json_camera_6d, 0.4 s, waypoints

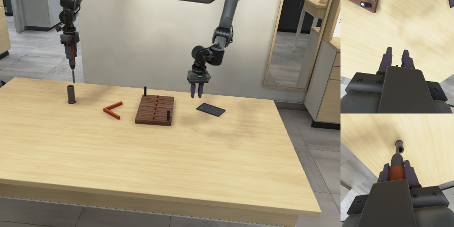R -538 -316 1776, -5 88 48, -41 42 -81, 34. L 128 -92 1611, -6 87 49, 98 -4 20, 26. Base. Camera 893, 6 -88 -48
{"right": {"position": [-0.538, -0.316, 1.776], "rotation": [0.912, 0.239, -0.333, -0.406, 0.421, -0.811], "gripper": 0.034}, "left": {"position": [0.128, -0.092, 1.611], "rotation": [-0.197, -0.489, 0.850, 0.978, -0.044, 0.201], "gripper": 0.026}, "base": [0.000, 0.000, 0.000]}

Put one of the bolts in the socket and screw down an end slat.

{"right": {"position": [-0.536, -0.315, 1.776], "rotation": [0.913, 0.238, -0.332, -0.405, 0.422, -0.811], "gripper": 0.000}, "left": {"position": [0.130, -0.091, 1.610], "rotation": [-0.206, -0.487, 0.849, 0.977, -0.054, 0.205], "gripper": 0.026}, "base": [-0.012, 0.092, -0.023]}
